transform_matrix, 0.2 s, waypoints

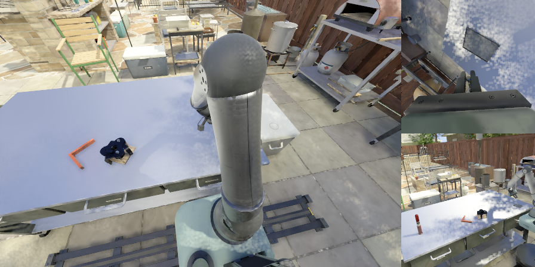R 409 -104 123, -20 -61 -76, 70 46 -55, 10. Base. Head -13 52. Camera 6 133 652, 60 -14 -78, -23 -97 0
matrix: -0.689 0.696 -0.202 0.409 0.643 0.459 -0.613 -0.104 -0.334 -0.552 -0.764 0.123; gripper: 0.010
base: 0.000 0.000 0.000
head: -0.234 0.902

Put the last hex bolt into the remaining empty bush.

matrix: -0.842 0.493 -0.221 0.412 0.497 0.548 -0.672 -0.104 -0.210 -0.676 -0.707 0.130; gripper: 0.000
